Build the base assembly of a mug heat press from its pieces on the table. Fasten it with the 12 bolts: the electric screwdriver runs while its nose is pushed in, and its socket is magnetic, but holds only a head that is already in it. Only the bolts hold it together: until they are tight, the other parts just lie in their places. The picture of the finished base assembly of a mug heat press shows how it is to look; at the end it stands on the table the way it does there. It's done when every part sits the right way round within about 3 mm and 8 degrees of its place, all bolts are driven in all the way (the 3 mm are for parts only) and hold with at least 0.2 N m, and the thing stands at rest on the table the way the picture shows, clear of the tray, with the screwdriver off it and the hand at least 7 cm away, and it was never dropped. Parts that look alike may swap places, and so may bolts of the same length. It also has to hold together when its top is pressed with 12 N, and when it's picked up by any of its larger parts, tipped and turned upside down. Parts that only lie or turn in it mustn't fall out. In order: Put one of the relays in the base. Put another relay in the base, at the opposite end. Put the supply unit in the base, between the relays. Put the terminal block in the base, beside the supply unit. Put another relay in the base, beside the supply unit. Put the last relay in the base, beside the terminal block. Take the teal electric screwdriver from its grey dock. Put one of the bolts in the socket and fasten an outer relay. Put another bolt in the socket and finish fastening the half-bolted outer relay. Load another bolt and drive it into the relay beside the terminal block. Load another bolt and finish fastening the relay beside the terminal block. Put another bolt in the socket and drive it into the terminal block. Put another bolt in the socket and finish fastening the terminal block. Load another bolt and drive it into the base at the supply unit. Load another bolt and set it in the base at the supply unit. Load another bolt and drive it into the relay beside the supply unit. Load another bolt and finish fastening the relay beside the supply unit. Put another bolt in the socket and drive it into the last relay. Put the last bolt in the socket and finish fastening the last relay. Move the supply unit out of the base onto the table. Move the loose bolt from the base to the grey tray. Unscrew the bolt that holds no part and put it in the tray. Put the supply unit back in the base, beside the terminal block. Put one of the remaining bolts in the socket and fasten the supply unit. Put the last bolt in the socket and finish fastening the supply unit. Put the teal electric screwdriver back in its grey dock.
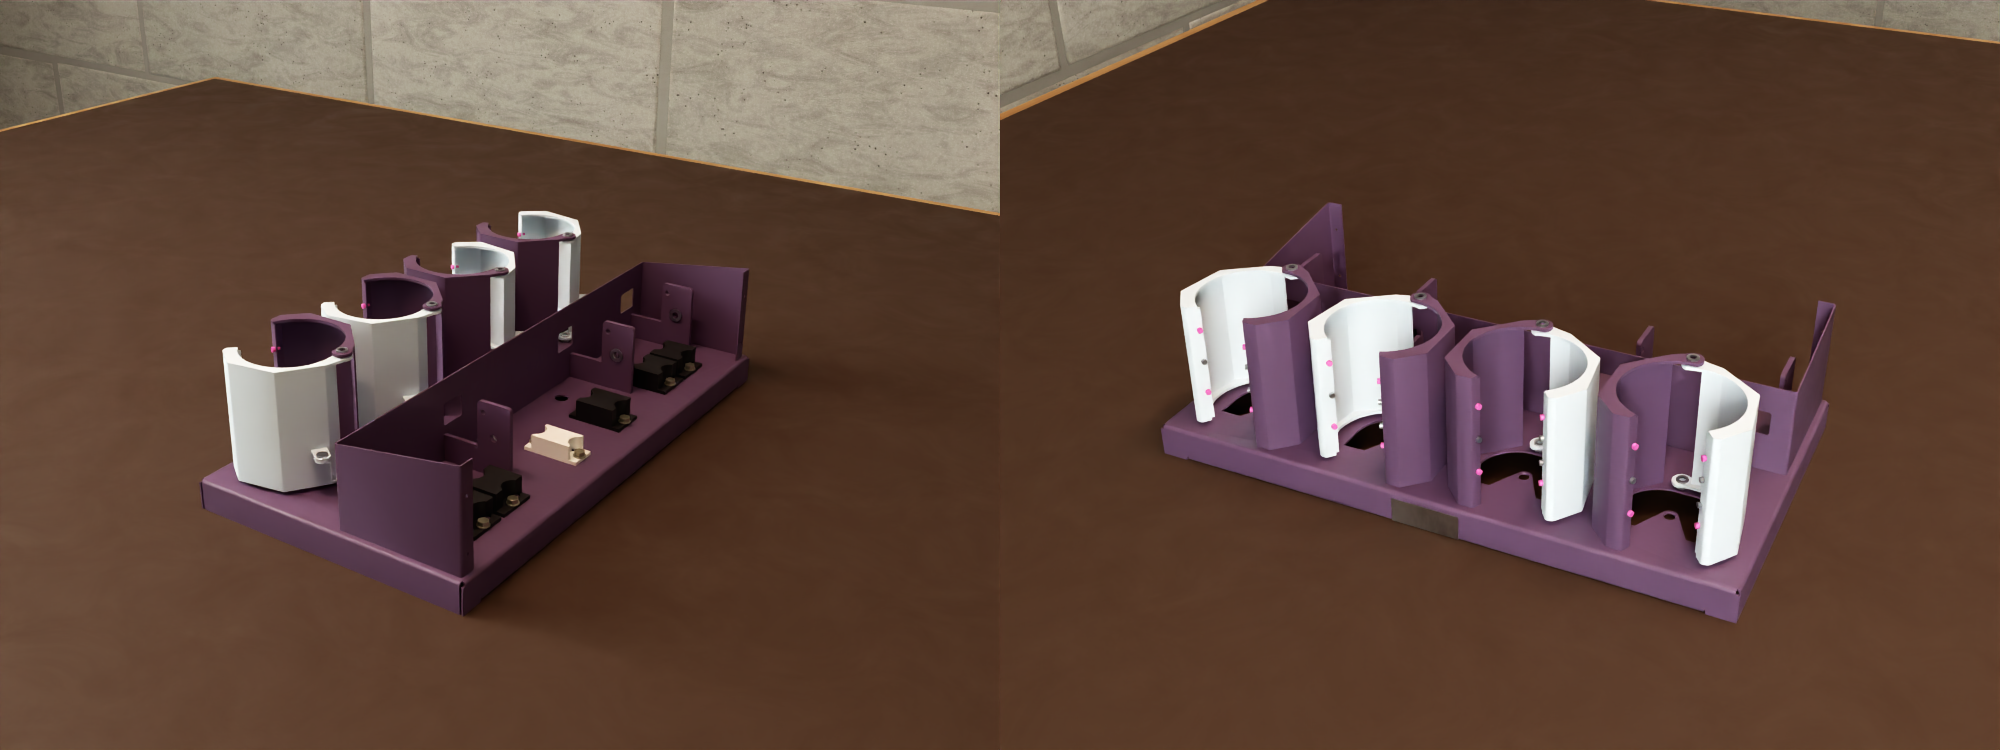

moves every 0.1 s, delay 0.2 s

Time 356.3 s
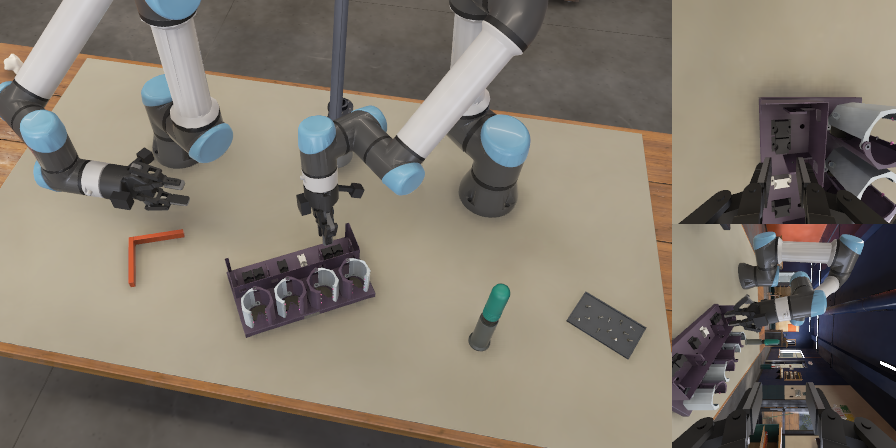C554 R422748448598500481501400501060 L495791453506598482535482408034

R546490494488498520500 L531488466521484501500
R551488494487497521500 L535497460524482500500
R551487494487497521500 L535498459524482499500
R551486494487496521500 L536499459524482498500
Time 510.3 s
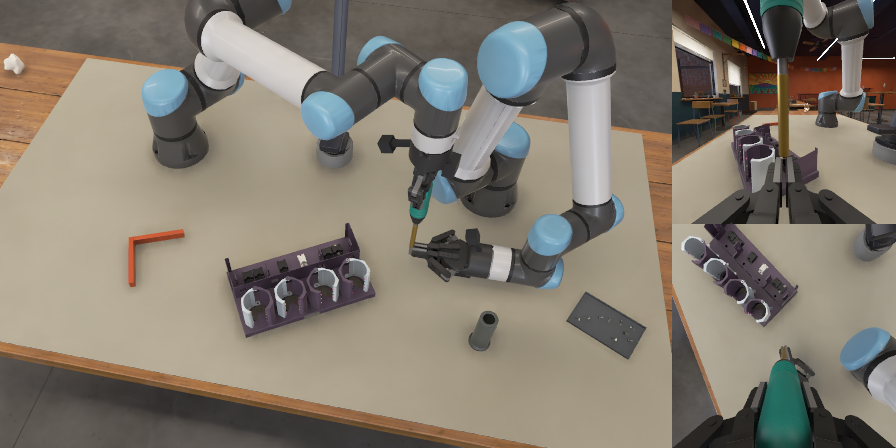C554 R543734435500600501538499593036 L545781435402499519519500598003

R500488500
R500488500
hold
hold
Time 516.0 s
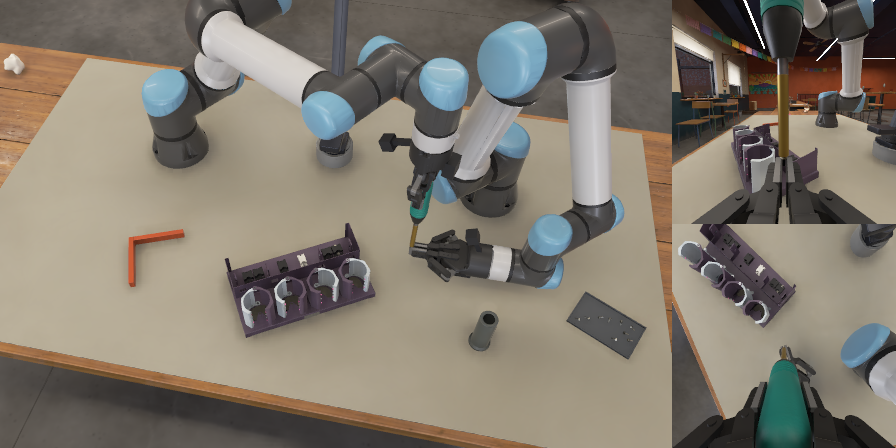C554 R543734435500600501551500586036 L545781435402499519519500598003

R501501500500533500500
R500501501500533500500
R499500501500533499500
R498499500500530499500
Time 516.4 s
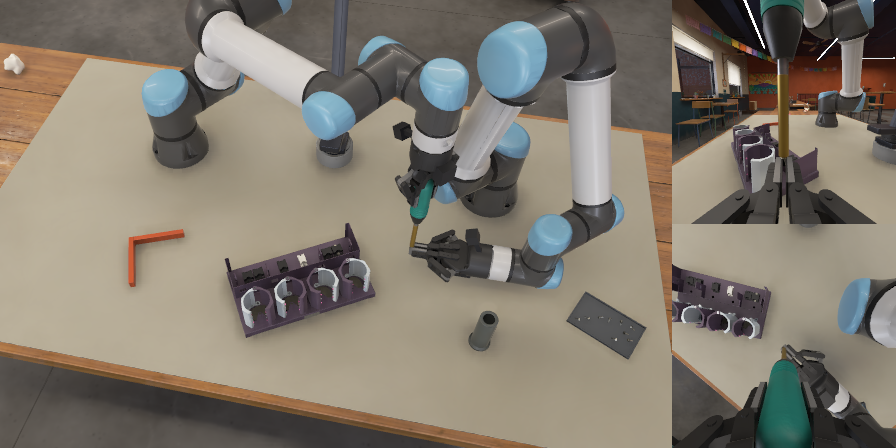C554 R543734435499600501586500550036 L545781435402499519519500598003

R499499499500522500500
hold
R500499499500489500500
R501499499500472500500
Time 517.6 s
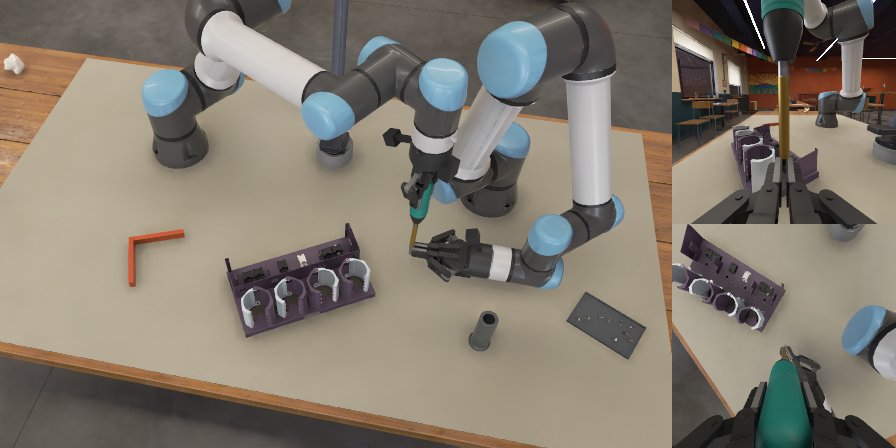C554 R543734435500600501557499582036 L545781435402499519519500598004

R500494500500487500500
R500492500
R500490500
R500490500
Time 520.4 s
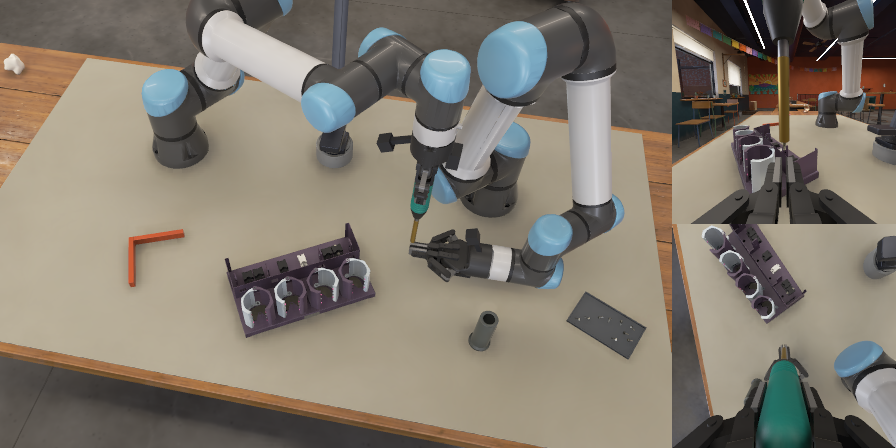C554 R543730435499600501527499596036 L545781435402499519519500598004

hold
hold
hold
hold
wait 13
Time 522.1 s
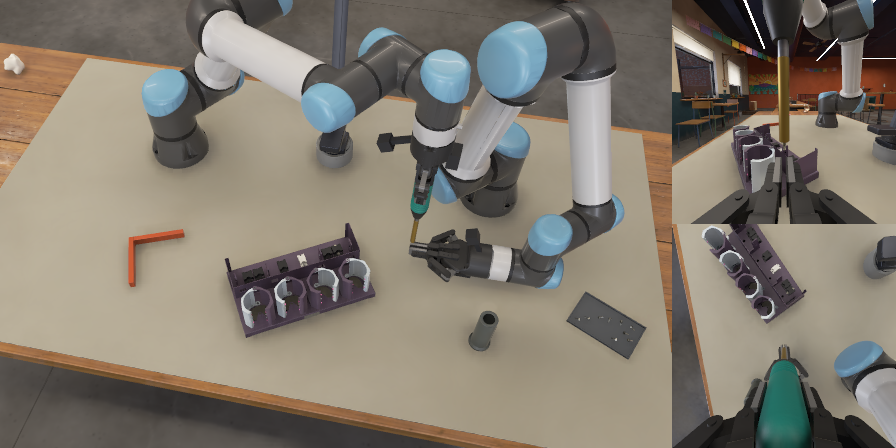C554 R543730435499600501527499596036 L545781435402499519519500598004

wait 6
R495498502 L506500499500500500506
R488496504 L516500496499500500500
R476498509 L527501493493501499500
R463505514 L535503491482501496500
R455511516 L539505489471503494500
R452514517 L540507487463505493500
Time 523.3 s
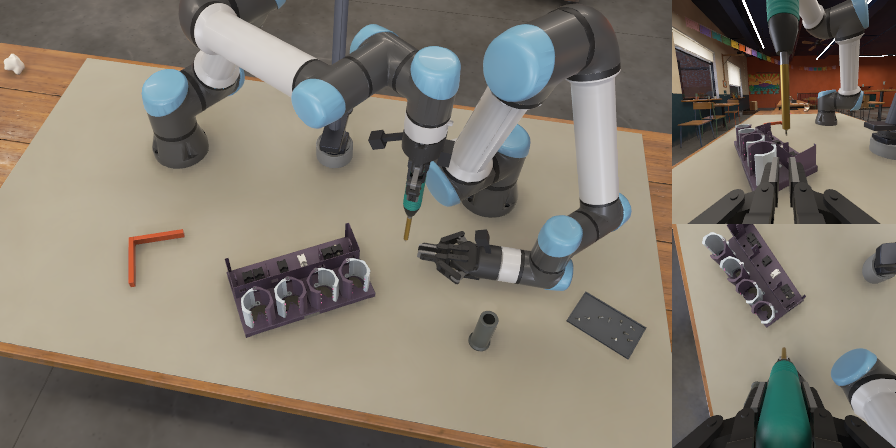C554 R537730437499600501527499596036 L552781434402501519519505598010

R451514518 L541508486458508492500
R450513519 L541508485457511492500
R453513518 L541508485458513492500
R455515517 L541507485458516491500
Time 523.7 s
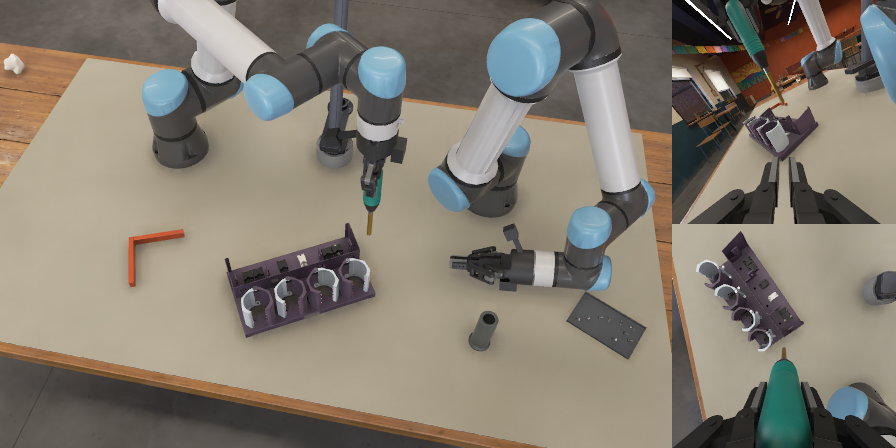C554 R517736445500600501527499596036 L569784428404520520528550582010

R463520514 L541507485459518491500
R477526509 L541507486461520492500
R488532504 L542508486462523492500
R495533502 L542508486463525491500
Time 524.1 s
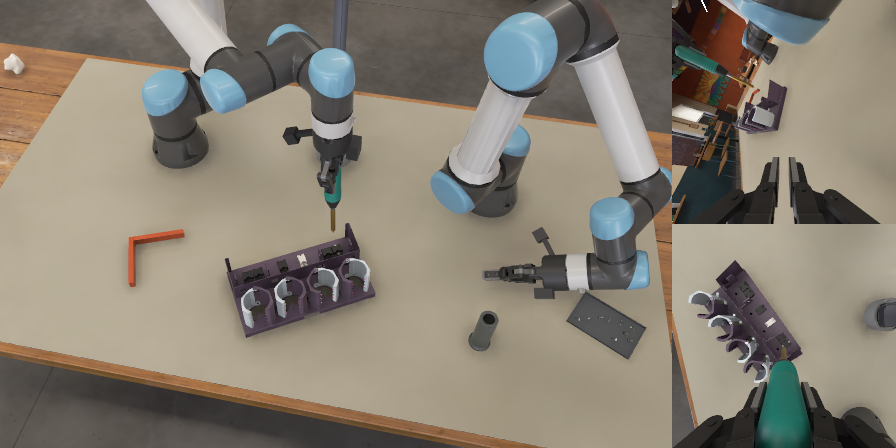C554 R498744452501600501527499596036 L587787422412544520548582530010

R499528501 L541508486464526491500
R500519500 L541507486466528491500
R500510500 L542507485468531490500
R500503500 L542507485470533490500
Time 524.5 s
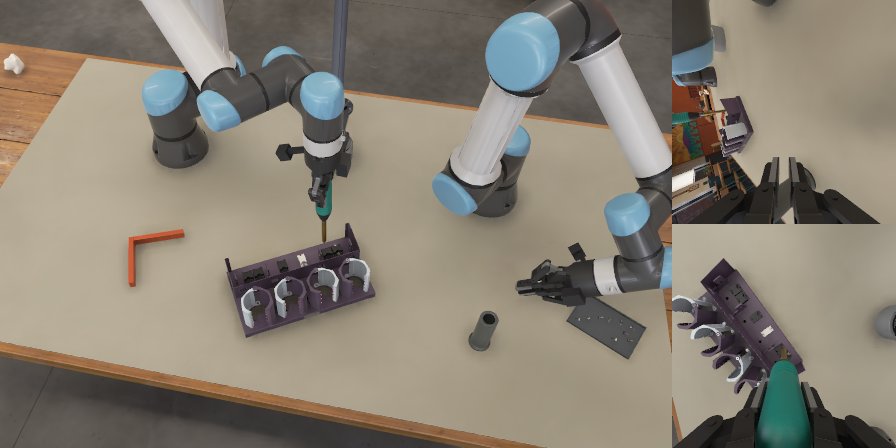C554 R495758454500600501527499596036 L605790416426564519556575466010

L542507485472534490500
R500499500 L542508485474535490500
L543508485476537490500
L543507485478539489500
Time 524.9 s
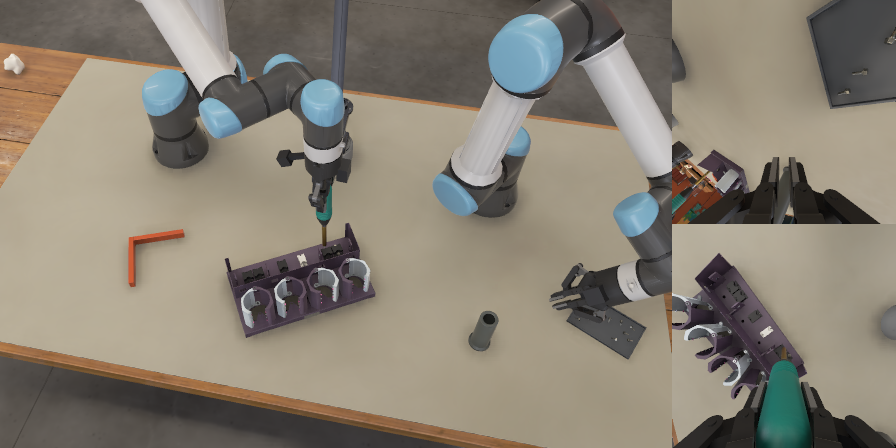C554 R495761453500600501527499596036 L624793409445581517534541416010

L541506485481539489500
L541506485483539489500
L535511487487534490500
L525519491491525492500
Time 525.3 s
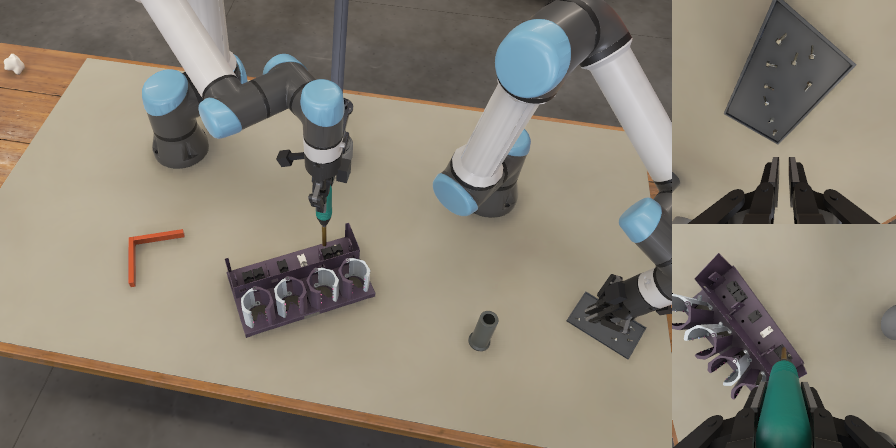C554 R495761454500600501527499596036 L642796403466593514484509402010

L514521495495515495500
L506518498498507497500
L501511499
L500505500
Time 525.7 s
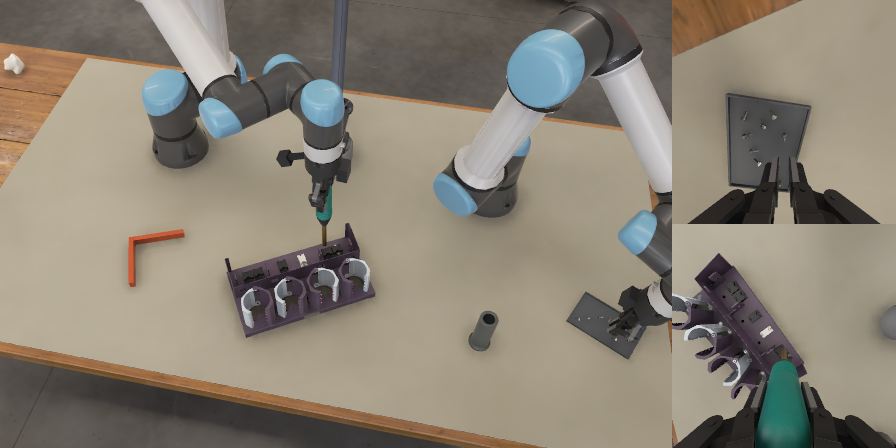C554 R495761454500600501527499596036 L654803399481597511449500414010

hold
hold
hold
hold
hold
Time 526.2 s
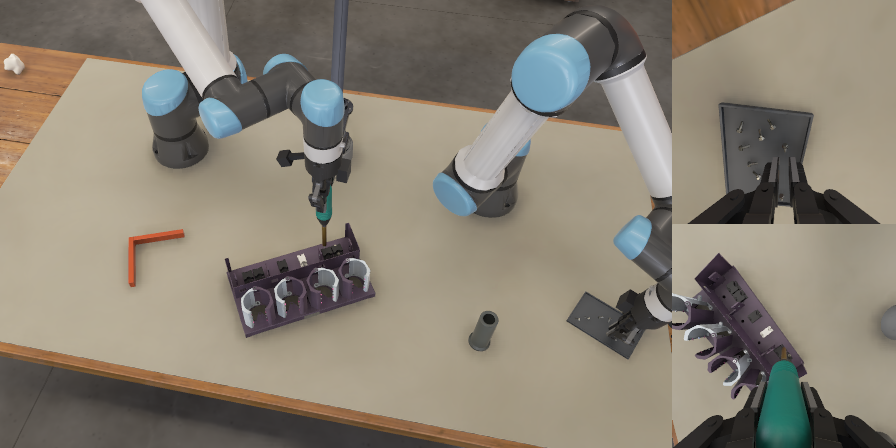C554 R495761454500600501527499596036 L654806399483598511447500415010

hold
hold
hold
hold
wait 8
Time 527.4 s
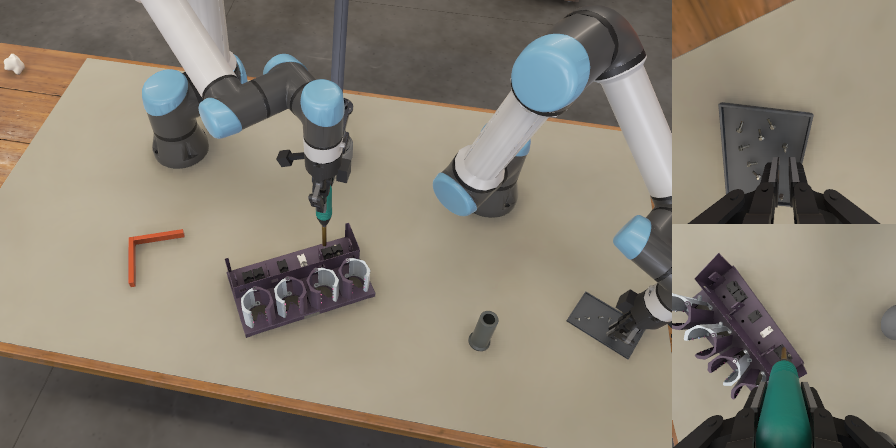C554 R495761454500600501527499596036 L654806399483598511447500415010

hold
hold
hold
hold
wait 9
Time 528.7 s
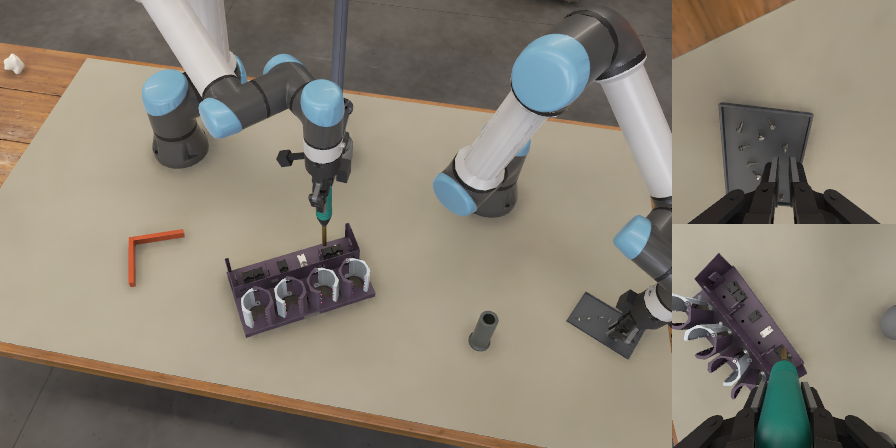C554 R495761454500600501527499596036 L654806399483598511447500415010

hold
hold
hold
hold
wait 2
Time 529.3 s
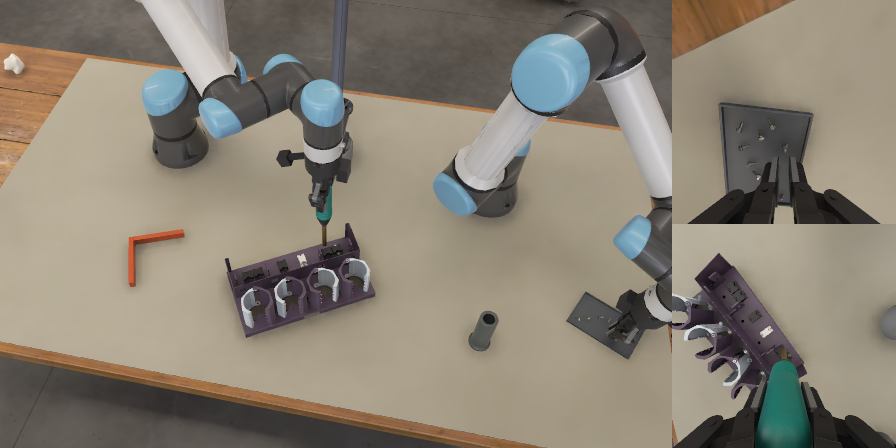C554 R495761454500600501527499596036 L654806399483598511447500415010

hold
hold
hold
hold
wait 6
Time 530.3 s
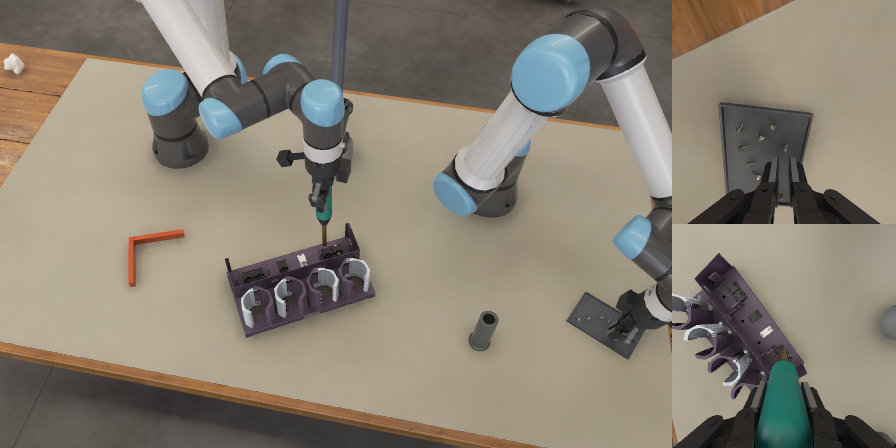C554 R495761454500600501527499596036 L654806399483598511447500415010

hold
hold
hold
hold
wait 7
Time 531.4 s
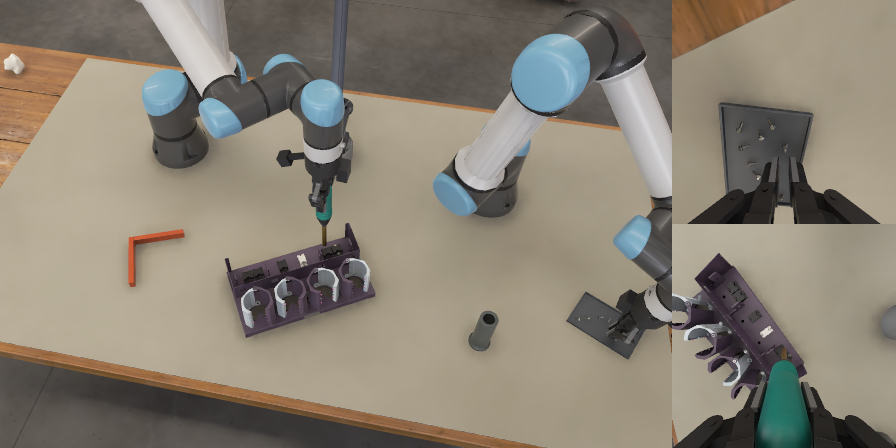C554 R495761454500600501527499596036 L654806399483598511447500415010

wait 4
L500498500
R500501500 L499489500500497499500
R501504500 L499479500500491498500
R501504501 L497481500502476495500
R500503501 L494490500503462492500
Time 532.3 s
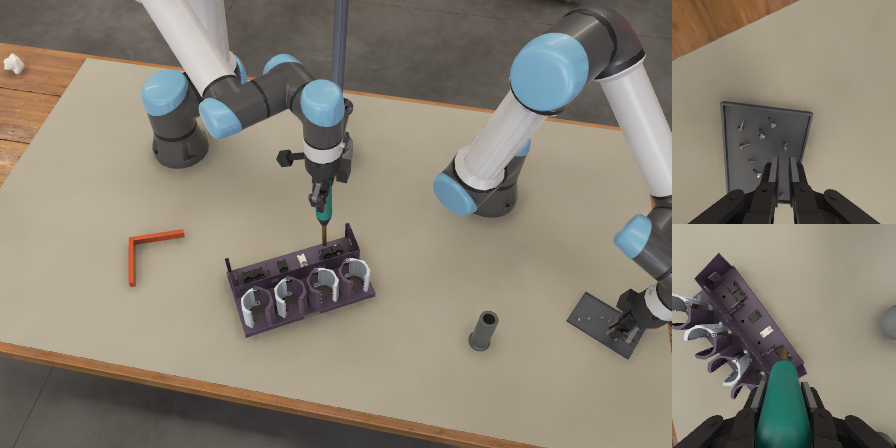C554 R495761454500600501527499596036 L654804399483598511449500414010

R501502500 L493495500503456491500
L493495501502455491500
R501499499 L493495501501453492500
R499499499 L494495500500455492500
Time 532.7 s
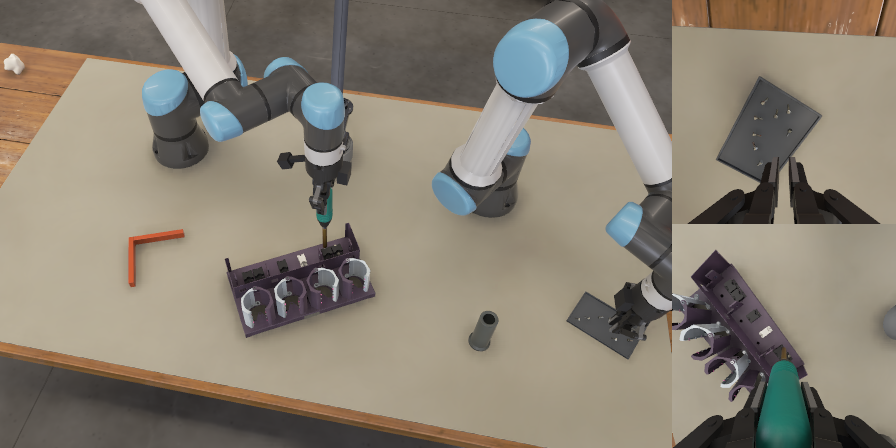C554 R495763454500600501527499596036 L652798399489599506496506400010

L494496500499460494500
R499499501 L494496500498466495500
R500499502 L496497500499476497500
R501499501 L498498500499485498500
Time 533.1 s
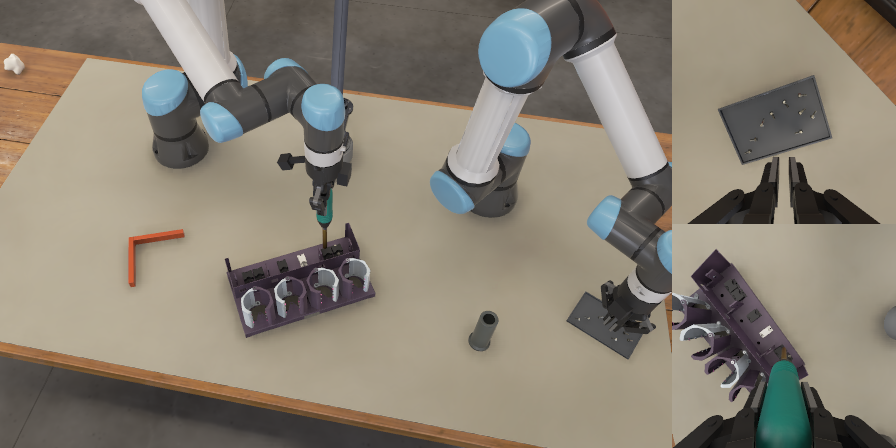C554 R495763453500600501527499596036 L649796399497600502559503419010

R502499500 L499500501500493499500
R501500499 L500500500500498500500
R500500499
R498499499 L500500500500500500500
